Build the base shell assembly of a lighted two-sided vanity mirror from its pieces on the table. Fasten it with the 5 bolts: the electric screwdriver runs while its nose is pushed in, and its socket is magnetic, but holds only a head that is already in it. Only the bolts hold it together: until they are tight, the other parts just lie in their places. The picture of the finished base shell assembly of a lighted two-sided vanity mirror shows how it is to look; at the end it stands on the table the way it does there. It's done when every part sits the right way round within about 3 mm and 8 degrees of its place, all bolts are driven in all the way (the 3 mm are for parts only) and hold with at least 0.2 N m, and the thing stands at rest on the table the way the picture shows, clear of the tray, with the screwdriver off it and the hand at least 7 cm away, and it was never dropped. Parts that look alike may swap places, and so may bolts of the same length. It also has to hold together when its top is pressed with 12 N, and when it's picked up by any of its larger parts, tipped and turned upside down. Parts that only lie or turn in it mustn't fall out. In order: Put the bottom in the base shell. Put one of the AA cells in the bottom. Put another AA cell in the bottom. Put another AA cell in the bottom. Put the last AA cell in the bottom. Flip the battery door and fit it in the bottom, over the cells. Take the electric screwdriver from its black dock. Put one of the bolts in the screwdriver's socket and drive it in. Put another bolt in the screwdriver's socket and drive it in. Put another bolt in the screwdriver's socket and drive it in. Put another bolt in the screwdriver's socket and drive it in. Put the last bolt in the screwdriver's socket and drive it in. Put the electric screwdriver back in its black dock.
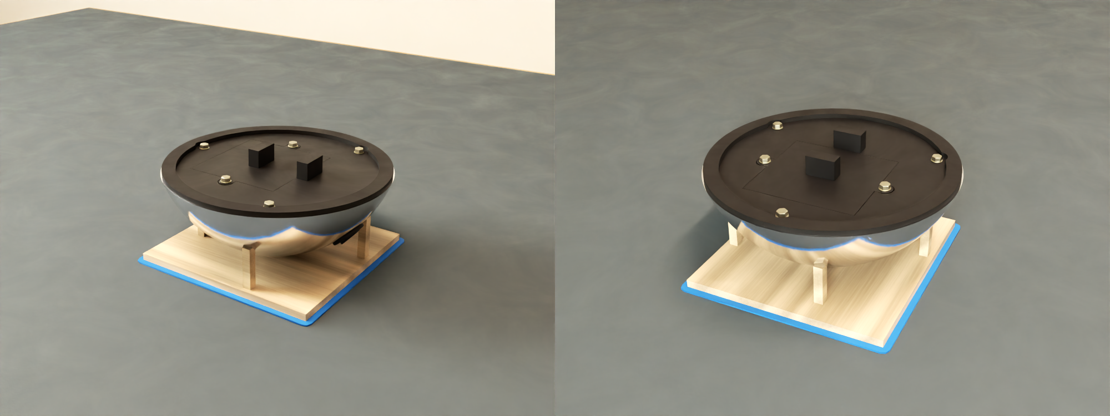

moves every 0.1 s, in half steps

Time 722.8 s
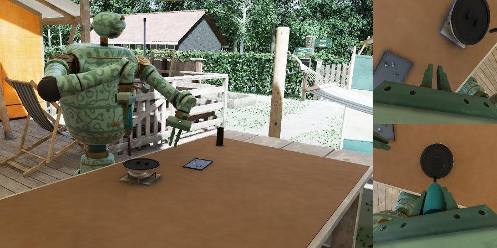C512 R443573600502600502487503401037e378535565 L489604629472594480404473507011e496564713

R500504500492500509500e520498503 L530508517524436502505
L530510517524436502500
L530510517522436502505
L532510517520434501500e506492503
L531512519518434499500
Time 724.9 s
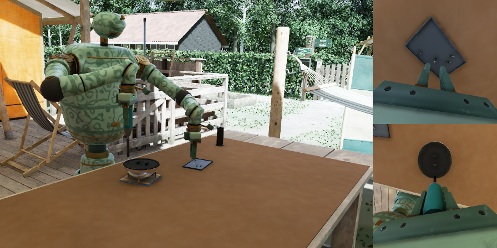C512 R443574600499600501487500401037e381535566 L514620643499600498516499401024e500559714

hold
hold
hold
hold
hold
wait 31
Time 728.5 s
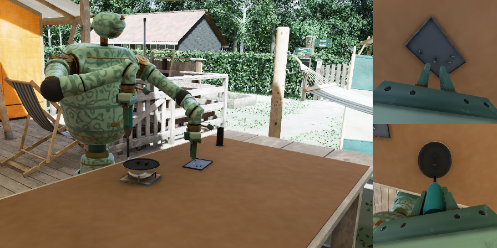C512 R443574600499600501487500401037e381535566 L514620643499600498516499401024e500559714

hold
hold
hold
hold
hold
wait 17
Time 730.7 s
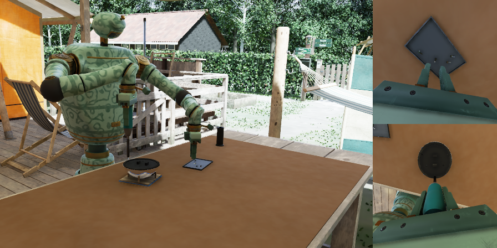C512 R443574600499600501487500401037e381535566 L514620643499600498516499401024e500559714

hold
hold
hold
hold
hold
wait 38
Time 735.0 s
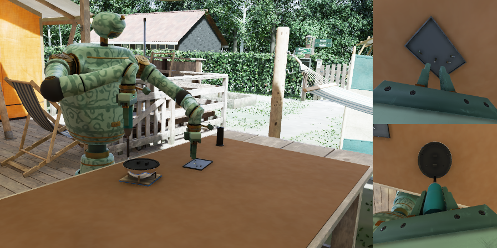C512 R443574600499600501487500401037e381535566 L514620643499600498516499401024e500559714

hold
hold
hold
hold
hold
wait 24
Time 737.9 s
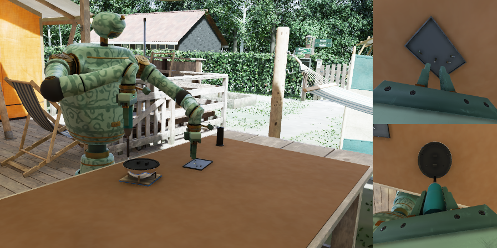C512 R443574600499600501487500401037e381535566 L514620643499600498516499401024e500559714

hold
hold
hold
hold
hold
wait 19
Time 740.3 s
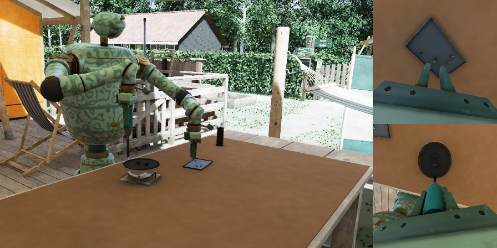C512 R443574600499600501487500401037e381535566 L514620643499600498516499401024e500559714

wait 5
L500504500498502500496
R500498502 L500510502500506500500
R500502502 L499518504500510500490
R500504500 L499526504500514500500
R498504500 L499528504500514500500
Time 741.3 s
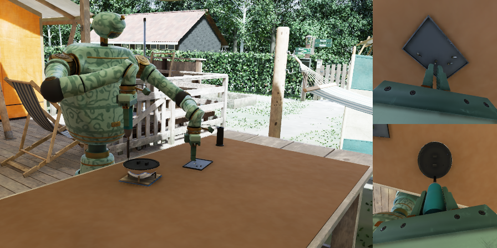C512 R443574600499600500487500401037e381535566 L514624644499600498509498400009e499561715

R498504500 L500522502500510500500
R498504502 L500516500
R498502502 L500510500
R498502500
R500504500 L498502500
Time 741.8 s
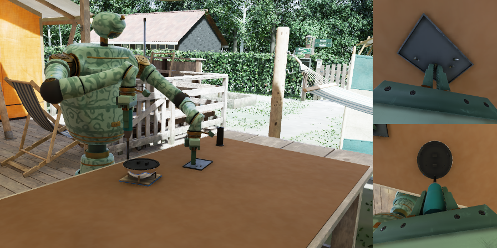C512 R442576599499600501487500401037e380536566 L514628644499600498505498400009e498562714

R500504502 L498500500500500498491
R500502502
R500504502
R500508502
R500508502
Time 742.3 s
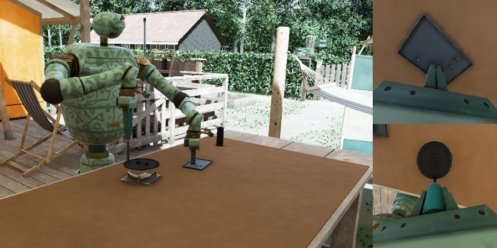C512 R443577600499600500487500401037e380537566 L514629644500600499505499400001e498562714

R500508500
hold
hold
hold
hold
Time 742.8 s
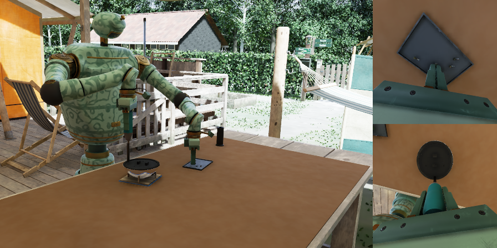C512 R443578600499600501487501401037e380538567 L514629644500600499505499400001e498562714

hold
hold
hold
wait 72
R500502502 L500494502
R500506502 L500486502
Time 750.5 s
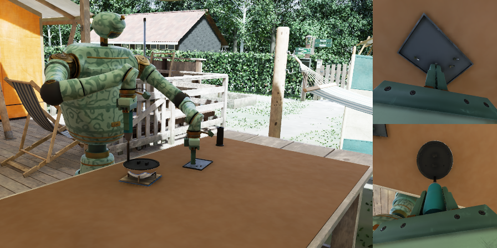C512 R443578600499600500487500401037e380538567 L514628644500600498505498400001e498562714

L498474500498504502500
L494464499498508502500
R498504502 L485458493496518501500
L476460488493534503500
L468464485489548502500
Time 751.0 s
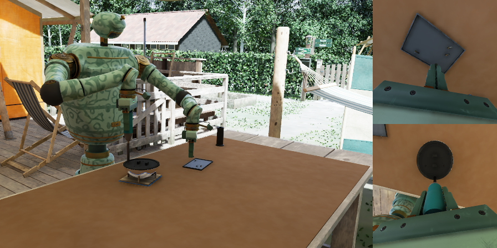C512 R443579600500600500487500401037e380538567 L510619642498600494486494401001e500560716

R500504500 L461468481486560502500e500508512
L457472481482564501500
L455472480482566499500
R500504502 L455474480482566497500
L455476480480566497500
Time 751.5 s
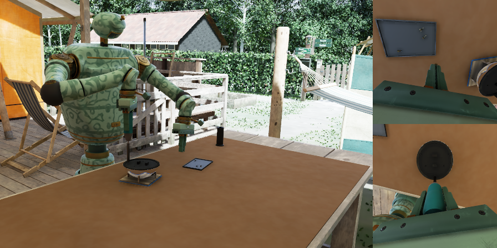C512 R443579600499600500487500401037e380538567 L498611636492598482434481427001e500562719

L455478478479566494500
L457480479479564492500
L457480479479564490500
R498504500 L457480479478562488500
L455480476476562486500
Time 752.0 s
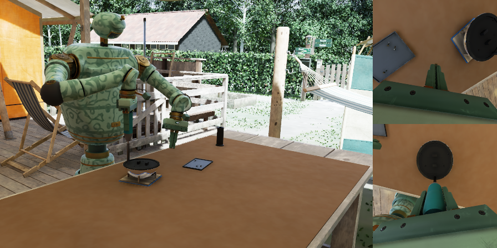C512 R443579600499600500487500401037e380538567 L487606631486594469404479480001e499564720

L457484479474562486500
L457486479474562484500
L459488479475558482500e484520501
L461494479478550484500
L469506479484538487500
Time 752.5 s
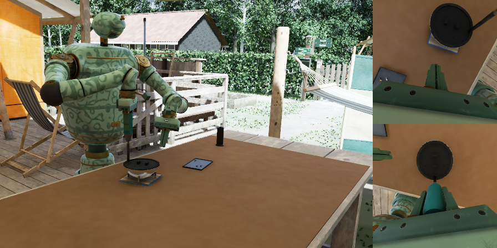C512 R443579600499600500487500401037e380539567 L476603625480589458405494532001e495568720

L477514480489524490500
L486516486495510495500
L493512491
hold
L500500500500500500500
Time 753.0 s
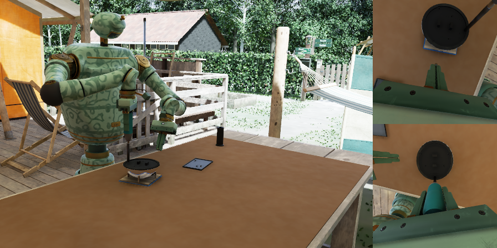C512 R443579600499600500487500401037e380539567 L473606622480588457408499539001e493571718

hold
hold
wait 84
R500506500
R500510500
hold
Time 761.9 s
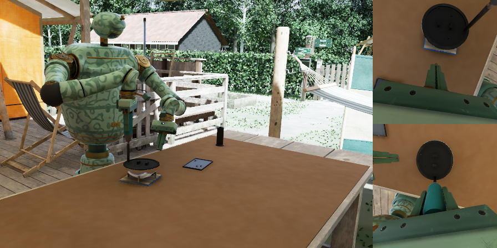C512 R443580600499600501487500401037e380539567 L473606623480588457408499539001e493570718

hold
hold
R498506500
hold
hold
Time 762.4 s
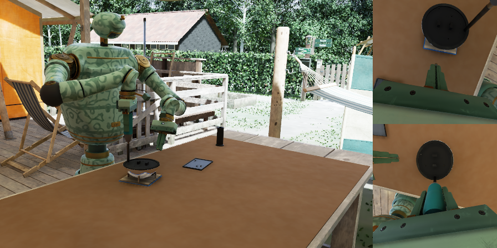C512 R443580600499600501487501401037e380539567 L473606623480588457408499539001e493570718

hold
R500506500
hold
hold
hold
